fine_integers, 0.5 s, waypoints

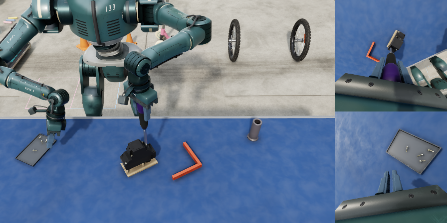R 483 -194 74, 38 -32 -87, -90 -36 -26, 9. L 533 200 301, 0 0 -100, -69 -72 0, 35. Base. Camera 1233 290 1035, -69 -1 -72, 0 100 -1
48306,-19446,7388,24331,-17611,7939,907,53269,19964,30052,-29115,11718,1,3519,0,0,0

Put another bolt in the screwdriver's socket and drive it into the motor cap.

47202,-24426,5398,21662,-22740,1131,954,53248,19913,30167,-29106,11727,3,0,-1,4,0
